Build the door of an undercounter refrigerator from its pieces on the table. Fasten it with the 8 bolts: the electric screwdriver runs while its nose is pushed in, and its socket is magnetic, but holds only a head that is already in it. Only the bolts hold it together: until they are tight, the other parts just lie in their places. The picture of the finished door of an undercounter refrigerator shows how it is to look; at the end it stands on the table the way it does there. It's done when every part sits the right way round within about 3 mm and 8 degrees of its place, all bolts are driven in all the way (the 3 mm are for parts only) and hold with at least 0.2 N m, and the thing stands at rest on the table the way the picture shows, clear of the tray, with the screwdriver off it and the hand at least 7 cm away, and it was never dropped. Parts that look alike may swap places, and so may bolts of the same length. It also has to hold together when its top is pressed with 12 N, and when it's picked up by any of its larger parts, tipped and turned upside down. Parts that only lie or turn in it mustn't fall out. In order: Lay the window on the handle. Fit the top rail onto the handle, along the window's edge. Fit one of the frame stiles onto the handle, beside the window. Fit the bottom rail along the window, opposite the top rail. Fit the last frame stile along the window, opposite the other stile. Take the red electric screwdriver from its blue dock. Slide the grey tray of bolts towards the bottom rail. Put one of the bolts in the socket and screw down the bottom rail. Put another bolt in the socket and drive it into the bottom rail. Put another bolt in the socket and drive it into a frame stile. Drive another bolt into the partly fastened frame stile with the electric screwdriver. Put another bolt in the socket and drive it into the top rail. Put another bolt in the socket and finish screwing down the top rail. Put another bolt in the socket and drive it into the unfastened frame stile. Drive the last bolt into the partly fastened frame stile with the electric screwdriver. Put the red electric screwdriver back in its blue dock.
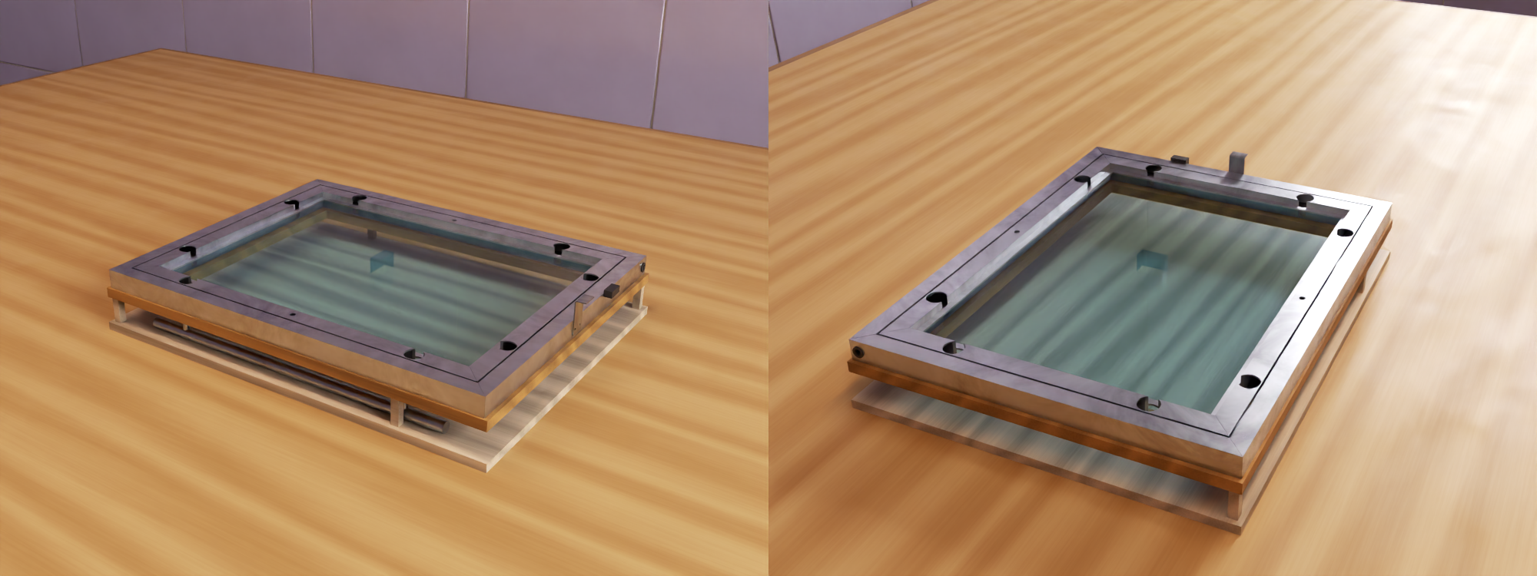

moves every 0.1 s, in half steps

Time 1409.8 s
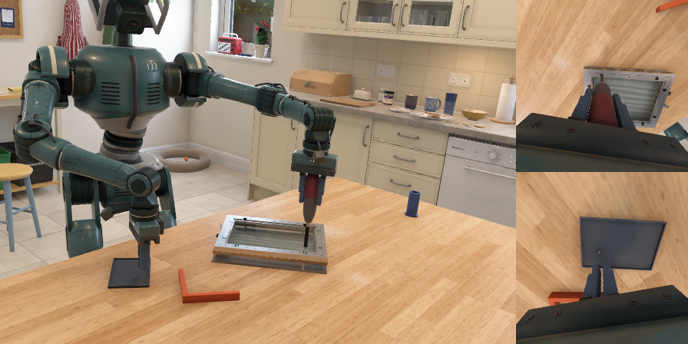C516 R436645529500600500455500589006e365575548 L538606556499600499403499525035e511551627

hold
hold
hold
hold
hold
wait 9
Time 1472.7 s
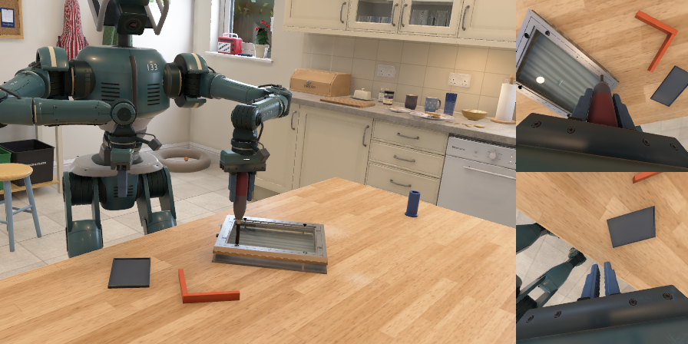C516 R416610561500600500515500401010e344556540 L493609561499600499407499463035e515552633

L500506500
L500504500
L499502501
L499502501
L500502500
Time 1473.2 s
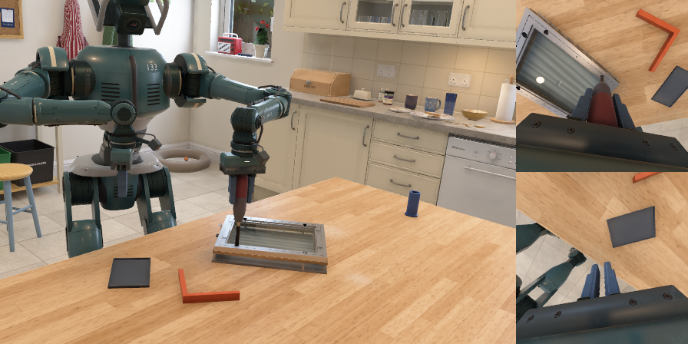C516 R416610561500600500515500401010e344556540 L493611561499600499407499463035e515553633

L500502500e499494499
L497502500
L497500500499500499500
L499502501
hold
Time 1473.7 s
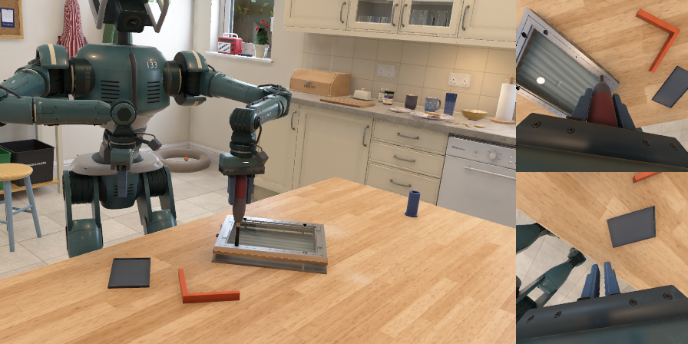C516 R416611561500600500515500401010e343555540 L492611561500600498407499463035e514553633

L500504500
L500506500
R499500499
hold
R500500500
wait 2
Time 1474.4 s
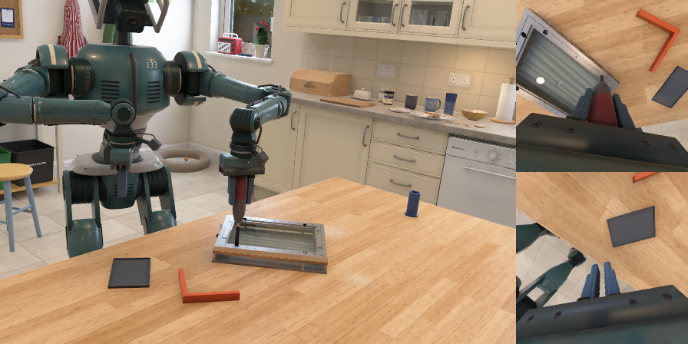C516 R416610561500600500515500401010e343555540 L492611561500600498407499463035e514553633

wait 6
L501504501
L501502501
L501500501
L501500501
L501500501
